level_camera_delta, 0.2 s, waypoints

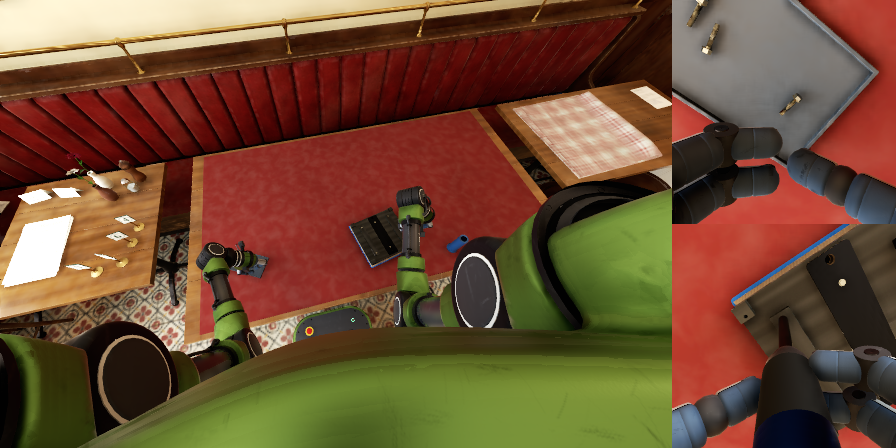R 310 834 393, -1 100 0, -100 -1 3, 18, tips 0 -17 126, 12 21 130, -12 16 129. L -343 937 254, 0 100 0, 96 0 29, 3, tips 0 11 129, 12 -10 131, -12 -9 131. Base. Camera 1738, 0 89 45, 100 0 0

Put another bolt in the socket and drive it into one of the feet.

R499511499500500501485t500516490i500482492m500488494 L500500501500500500501t500500500i500500500m500500500 B500500500
